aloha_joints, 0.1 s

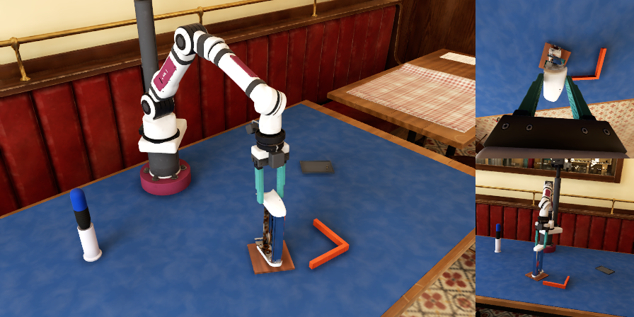R joints 41 33 81 -21 73 0, 358 -313 195, 4 -6 -100, 87 49 1, 44. Camera 354 -1134 804, -8 85 -52, 100 9 0
[0.709, 0.584, 1.407, -0.372, 1.269, 0.008, 0.55]

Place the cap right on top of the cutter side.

[0.709, 0.585, 1.413, -0.370, 1.260, 0.011, 0.48]
